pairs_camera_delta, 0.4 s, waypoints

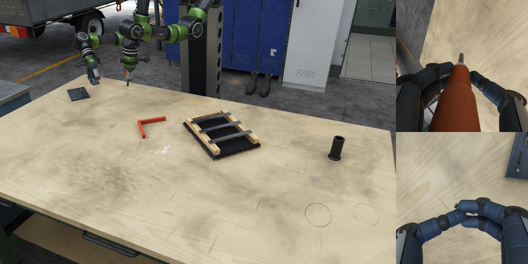R -522 -241 1663, 14 94 31, -57 -18 80, 0, tips 0 -4 128, 12 4 130, -12 5 130. L -318 -265 1483, -25 37 90, 12 93 -35, 19, tips 0 17 145, 12 -20 146, -12 -19 147. Base. Camera 764, 0 -85 -53

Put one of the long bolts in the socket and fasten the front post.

R: position x=+58 y=+4 z=-17 rotation rx=-5.9 ry=-13.7 rz=-6.3 thumb thumb_x=+0 thumb_y=+1 thumb_z=-1 index index_x=+0 index_y=-1 index_z=-1 middle middle_x=+0 middle_y=-2 middle_z=-1 | L: position x=+3 y=+13 z=+5 rotation rx=+13.7 ry=-12.1 rz=-6.4 grip=-15 thumb thumb_x=+0 thumb_y=-20 thumb_z=-9 index index_x=+0 index_y=+19 index_z=-8 middle middle_x=+0 middle_y=+20 middle_z=-8 | base forward=+0 left=+0 turn_left=+0.0
